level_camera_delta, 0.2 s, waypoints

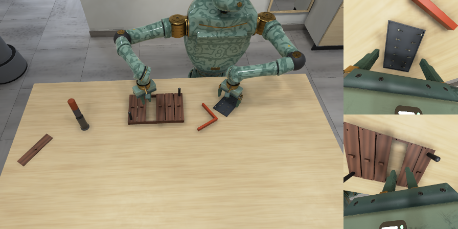R -150 1071 847, 0 100 0, -86 0 -50, 26. L 307 1143 906, 0 100 0, -76 0 65, 110. Base. Camera 1190, -1 82 58, 100 1 0

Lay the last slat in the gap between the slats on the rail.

R479481490500541500500 L500456499500500500501 B500500500
